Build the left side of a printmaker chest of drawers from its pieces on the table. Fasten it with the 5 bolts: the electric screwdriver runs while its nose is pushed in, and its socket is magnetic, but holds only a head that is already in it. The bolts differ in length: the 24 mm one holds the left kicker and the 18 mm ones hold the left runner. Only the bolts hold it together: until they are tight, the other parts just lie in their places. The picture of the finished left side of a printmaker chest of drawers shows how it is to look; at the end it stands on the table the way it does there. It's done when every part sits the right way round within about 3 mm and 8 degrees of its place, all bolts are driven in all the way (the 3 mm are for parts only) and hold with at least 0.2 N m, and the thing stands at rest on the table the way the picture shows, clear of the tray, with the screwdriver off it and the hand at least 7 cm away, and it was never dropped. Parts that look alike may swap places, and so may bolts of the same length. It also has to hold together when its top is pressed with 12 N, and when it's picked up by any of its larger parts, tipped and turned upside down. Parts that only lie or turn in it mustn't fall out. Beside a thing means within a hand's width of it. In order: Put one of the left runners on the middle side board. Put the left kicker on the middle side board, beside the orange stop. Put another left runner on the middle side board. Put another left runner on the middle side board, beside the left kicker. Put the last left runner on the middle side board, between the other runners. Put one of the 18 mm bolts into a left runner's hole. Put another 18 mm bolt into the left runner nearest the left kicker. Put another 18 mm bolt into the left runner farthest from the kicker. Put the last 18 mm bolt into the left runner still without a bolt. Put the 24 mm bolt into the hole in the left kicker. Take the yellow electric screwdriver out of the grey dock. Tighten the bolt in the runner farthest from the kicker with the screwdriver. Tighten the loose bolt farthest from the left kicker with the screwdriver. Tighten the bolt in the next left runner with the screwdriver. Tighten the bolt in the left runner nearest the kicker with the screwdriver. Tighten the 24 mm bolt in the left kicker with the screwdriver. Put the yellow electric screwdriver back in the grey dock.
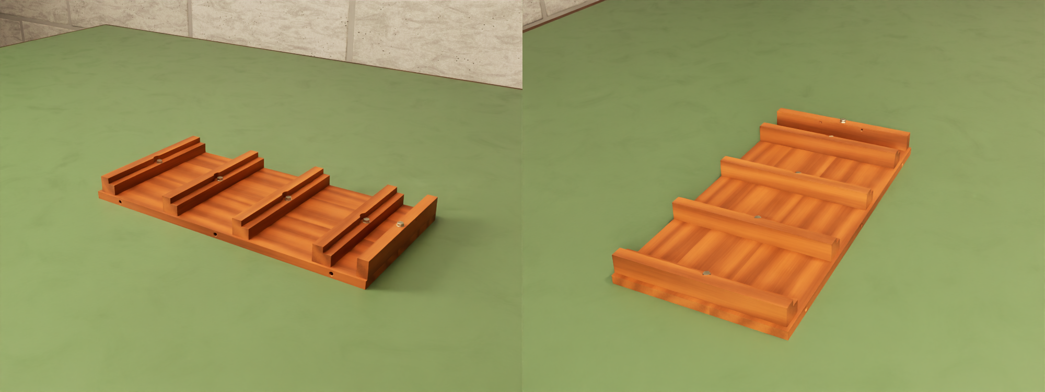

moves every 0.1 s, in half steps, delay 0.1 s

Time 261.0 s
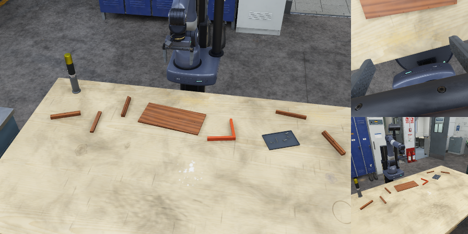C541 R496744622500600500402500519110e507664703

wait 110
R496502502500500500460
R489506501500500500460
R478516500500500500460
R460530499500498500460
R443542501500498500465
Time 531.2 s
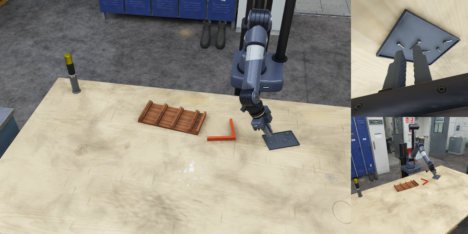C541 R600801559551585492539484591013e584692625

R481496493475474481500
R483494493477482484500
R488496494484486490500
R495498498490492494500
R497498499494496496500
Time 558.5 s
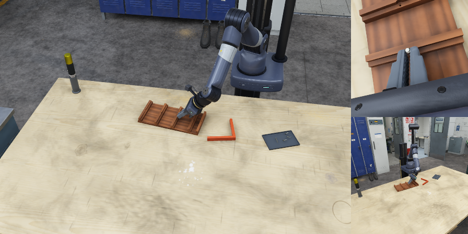C541 R495804597436574519531503595006e561695631

hold
hold
hold
R500500500
R502502499
hold
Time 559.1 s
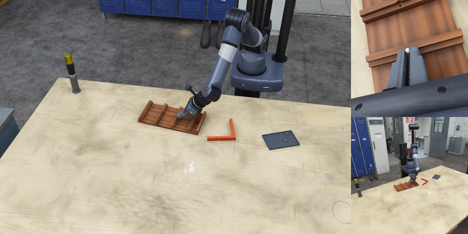C541 R495804597436574519531503595006e561695632

R500502500
R501502502
R501504502
R501504502
R500504500
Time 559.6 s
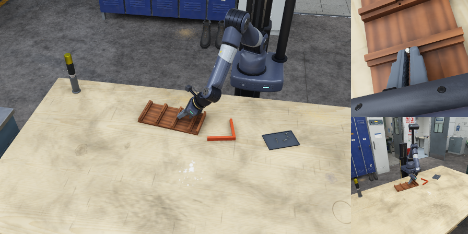C541 R496805597436574519531503595006e561695631

hold
hold
hold
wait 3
R501498502500500500515
R500498500500500500505
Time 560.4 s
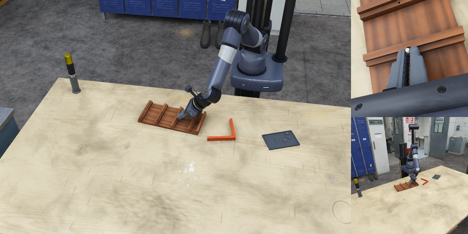C541 R496806597436574519531503595006e561696631

hold
hold
hold
hold
hold
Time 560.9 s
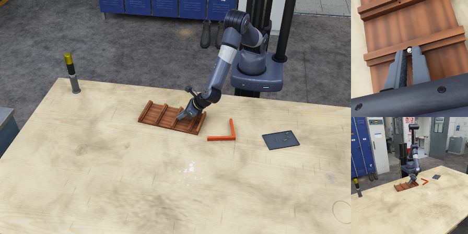C541 R496806597436574519531503595011e561696631

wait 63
R501496502
R503490501
R506480499
R510466497
R520456495498498496500
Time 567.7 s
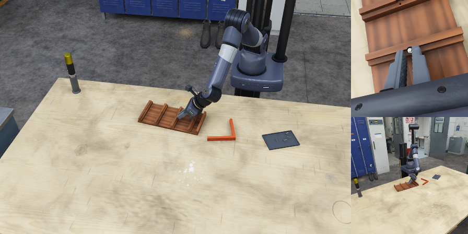C541 R496804597436574519532503595011e562695631

R540452487497494488500
R566460480495490480500
R586478472492486470500
R599494466492482464505
R604504463493480461500
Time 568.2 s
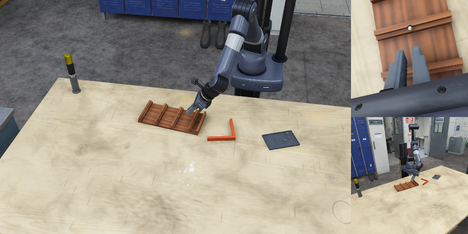C541 R510794592446583512525503597011e570685638

R606506462494480461500
R605508465496480460497
R605508465495480458500
R604508463498480459500
R604506462500480458500
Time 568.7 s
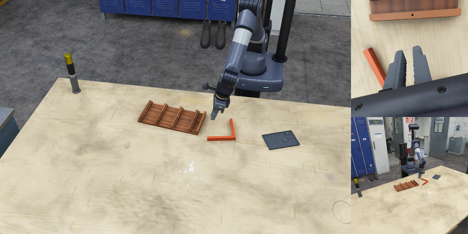C541 R535795583474597501509502600013e576682640

R604508463502480457500
R604506463502480459500
R603506464503480461500
R603506464505478460500
R601508465505480460500
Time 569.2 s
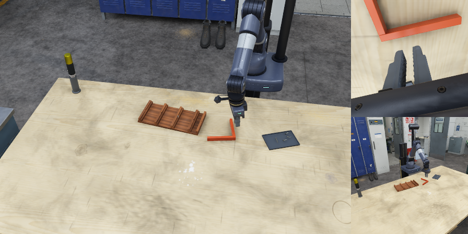C541 R566797572514599501489500599013e579686633

R603508464508480461500
R603506464510480462500
R599506466510480462500
R594506468510482464500
R583506474509484469500
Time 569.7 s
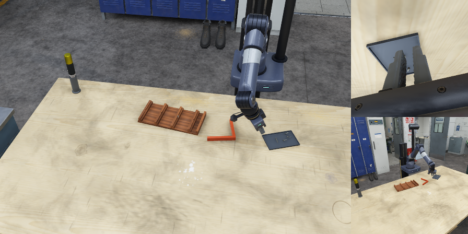C541 R594798562546588514470500595013e582698620

R566504480508488476500
R548502484507492481500
R531500490506494488500
R518500496504496494500
hold
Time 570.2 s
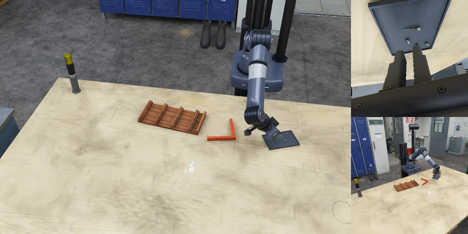C541 R610800556560575526460500592013e585710611

R501500502499500498500
hold
hold
R498498501
hold
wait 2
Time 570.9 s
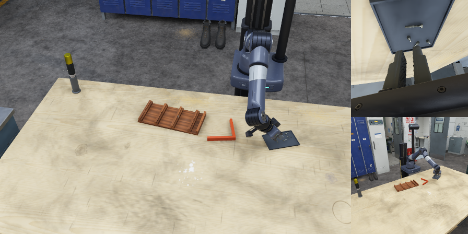C541 R611800556561574527459500591013e585711611

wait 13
R502500504
R507508505
R513518509
R522528514
R527532514
R523528511
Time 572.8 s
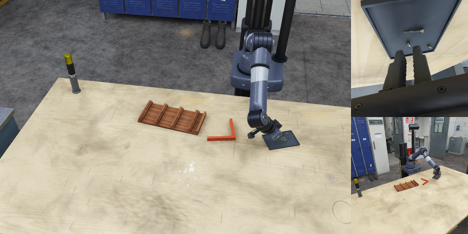C541 R615805558561574527459500591013e587712610

R518520509
R511510508
R507506505
R504502503
R501500502500500500487
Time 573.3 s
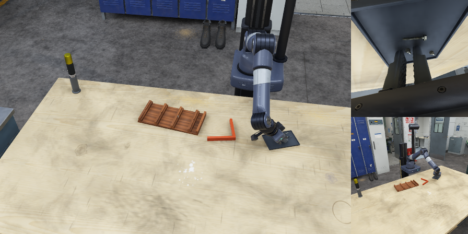C541 R618809559561574527459500591013e589713609

hold
hold
hold
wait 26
R499494503
R499486503
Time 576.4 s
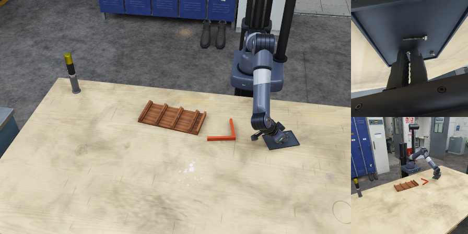C541 R618809559561574527459500591006e589713609

R488472503497502504500
R471460509496506511500
R444462518492512521500
R415474527489518532500
R398482533488520539500
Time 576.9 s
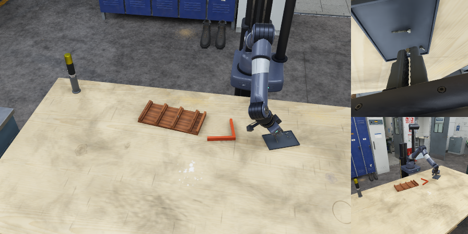C541 R610801562554582520466500594006e588704615

R390488535488522544500
R390492535488522545500
R388492536490522545500
R387490537493522546500
R384490536496522546500
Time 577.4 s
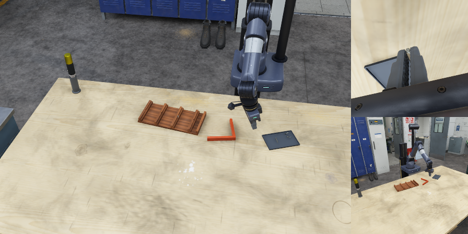C541 R580799571520598503486500599006e584687630

R383490534496524548500
R386492535499524549500
R386494535503524547500
R386492535504524549500
R386492535505524548500
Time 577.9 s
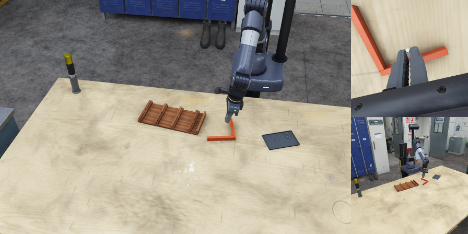C541 R549797580477597502508500600006e581682638

R388492534507524548500
R391494532511522546500
R397498531512522543500
R418510524509516533500
R450524515506510522500
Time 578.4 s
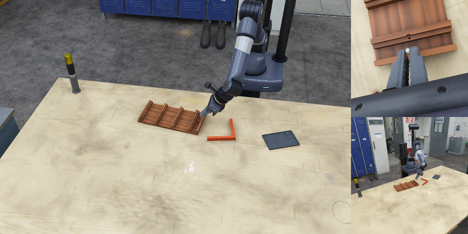C541 R521796589443580518528499596006e576686634

R476528509502506513500
R491522504
R498514501
hold
hold
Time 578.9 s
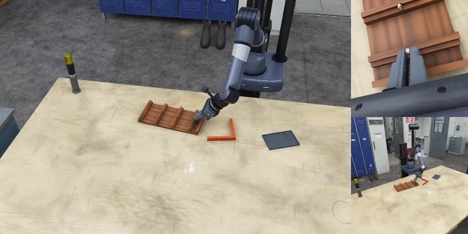C541 R516801590438576521532500595006e573692629

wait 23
R500502504504500498500
R500506504509500496500
R500508504509500496500
R500506504
R501504502
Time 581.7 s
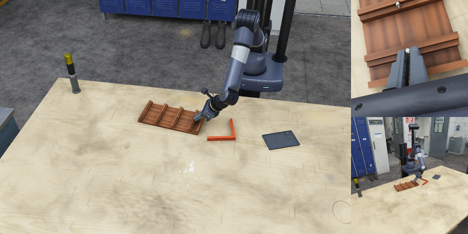C541 R516803591440576525532494595006e572694627

hold
R500502500
hold
R501502502
hold
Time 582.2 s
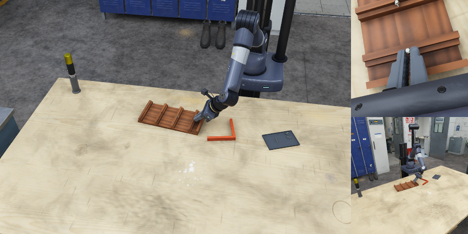C541 R516804591440576525532494595006e572694627

R501504502
R499506503
R499510503
R499512503
R501500502500500500500
hold
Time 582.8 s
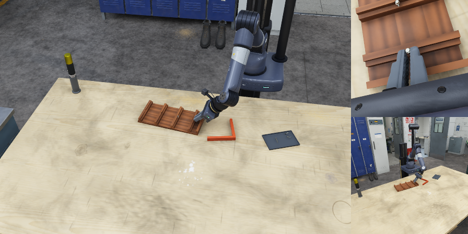C541 R516804591439575525532495595006e572695626

R499498503
hold
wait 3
R501500502
R501502502
hold
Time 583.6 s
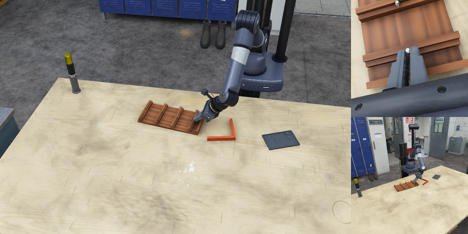C541 R516804591439575525532494595006e572695626

R501504502
hold
R501508502
R501510502
R501512502
hold
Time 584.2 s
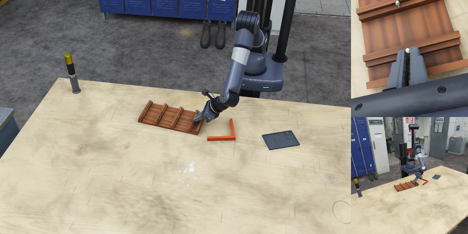C541 R516804591438574525532495595006e572695626

hold
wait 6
R502508504
R502506504
R502504504
R502500504
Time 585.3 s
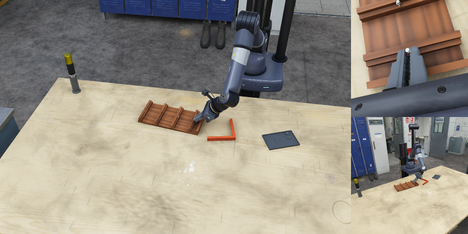C541 R516804590438574525531495595006e572695626

R502498504
R500496504
R499494503
R500492500
R500494500
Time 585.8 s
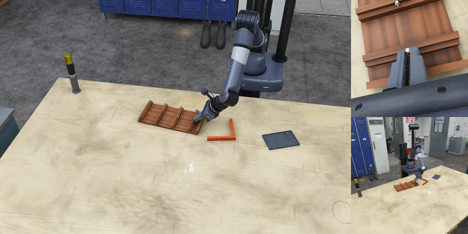C541 R516804591439575525532494595006e572694627

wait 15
R501498502
hold
hold
hold
hold
hold
hold
hold
hold
hold
R499500503492500502500
R498502501478500506500
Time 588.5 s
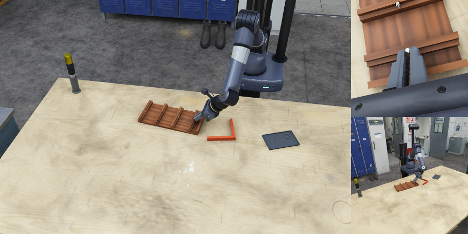C541 R516803591439575525532494595006e572694627

R500502500475500508500
R501502502485500505500
R501502502
hold
R500502500
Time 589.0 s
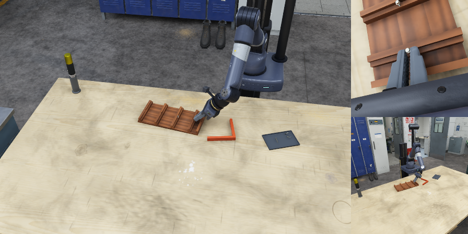C541 R516804591436576514532509594006e573692629

hold
R499502503
R499504503
R501506502
R501506502
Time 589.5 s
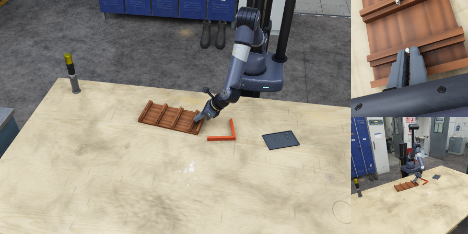C541 R516804590436575514531509594006e572692629

hold
hold
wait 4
R501500502500500500514
R501500502500500500505
hold
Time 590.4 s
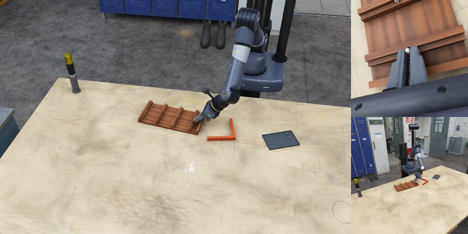C541 R516805590436575514532509594009e572693628

hold
R499498503
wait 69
R501496502
R503490501
R506480499
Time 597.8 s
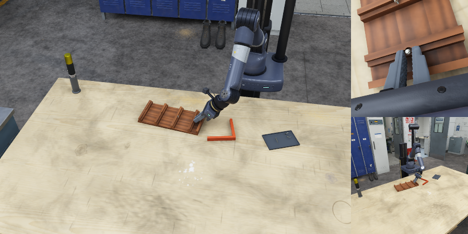C541 R516805591436575514532509594011e572693628

R511466499
R522454496498498496500
R547454491495498485500
R571462486494498474500
R592482480492494464500
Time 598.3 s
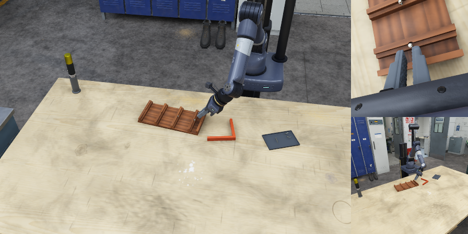C541 R520797590438577513531509595011e577686634

R604498477490492456500
R610506474488492452500
R609508472490492452500
R609508472490492452500
R611508471490492452500
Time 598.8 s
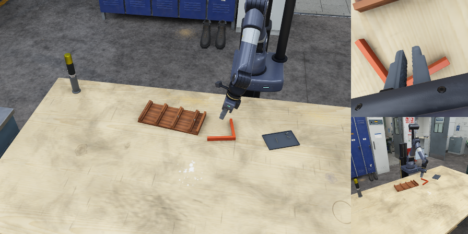C541 R549795583473596502528506596011e582680640

R612508471492492451500
R611508471492492451500
R613508472492492451500
R613508472492490451500
R611508471492490451500
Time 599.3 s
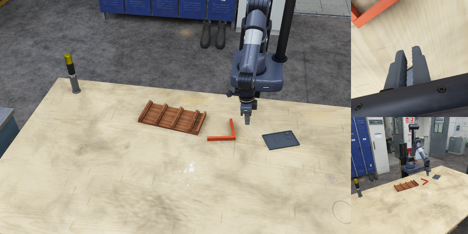C541 R579797575517598494522502598011e584681638

R607506473493492452500
R601506476494492454500
R589506477494492461500
R571506482495494467500
R554504487497496475500
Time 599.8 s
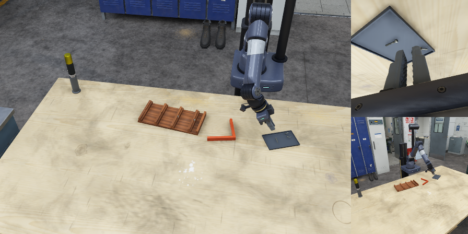C541 R607799567555583492514500599011e586688629

R534502493498498483500
R521500497499498489500
hold
hold
hold
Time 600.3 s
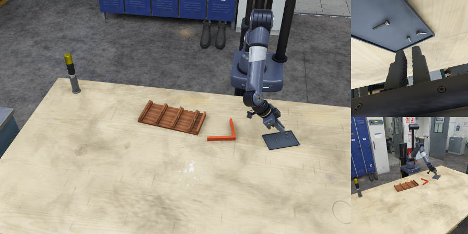C541 R616800565566574492511500599011e586692625

hold
R501500502
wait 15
R503504501
R509512500
R519522498
R530530497
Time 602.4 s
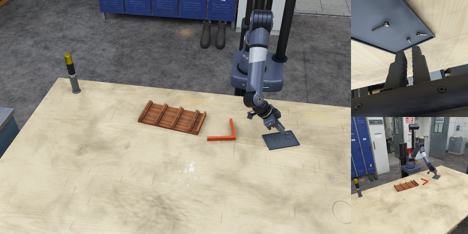C541 R617801565566574492511500599011e587693624

R530530497
R524524500
R515516499
R507510501
R503504501
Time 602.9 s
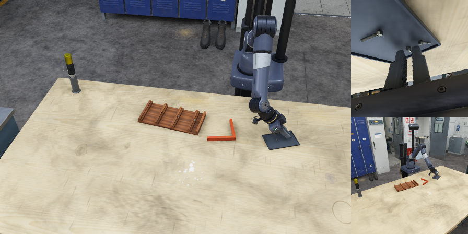C541 R624808564566574492511500599011e590697620

R501500502500500500489
hold
hold
hold
hold
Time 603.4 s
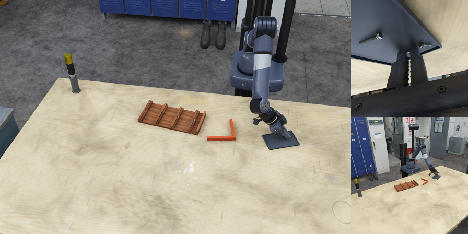C541 R624809564566574493511500599006e590698619

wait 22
R501492502
R501484502
R487472504499500503500
R469462508499500507500
R442464517502502513500
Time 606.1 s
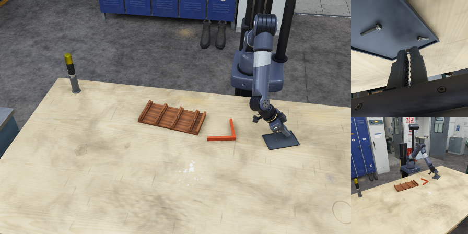C541 R622805564565575492512500599006e590696621

R414478528503504521500
R397488531503504525500
R393492531504504527500
R393496531504504527500
R393496531504504527500
